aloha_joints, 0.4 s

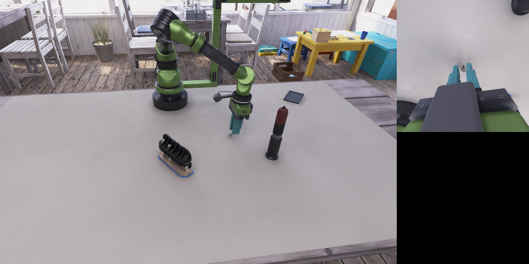R joints 7 48 62 108 -73 73 -34, 315 240 43, 0 -8 -100, 100 6 0, 19. Camera 1067 -12 604, -80 11 -60, 13 99 1
[0.114, 0.836, 1.078, 1.887, -1.267, 1.268, -0.602, 0.20]

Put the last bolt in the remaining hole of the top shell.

[0.107, 0.853, 1.062, 1.900, -1.286, 1.242, -0.607, 0.20]
